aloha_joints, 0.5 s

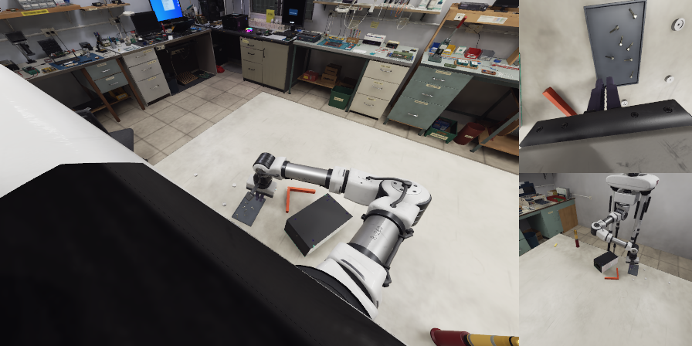R joints 21 85 -106 117 -103 73 -97, 568 278 57, -1 10 -100, -26 96 10, 6. Torso joints 683. Base. Head 35 50. Camera 233 45 710, 53 37 -77, 57 -82 0
[0.365, 1.477, -1.853, 2.046, -1.789, 1.270, -1.689, 0.05, 0.683, 0.000, 0.000, 0.000, 0.611, 0.872]

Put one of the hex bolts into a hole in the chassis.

[0.692, 1.385, -1.723, 2.007, -1.435, 1.229, -1.735, 0.00, 0.683, 0.000, 0.000, 0.000, 0.609, 0.872]
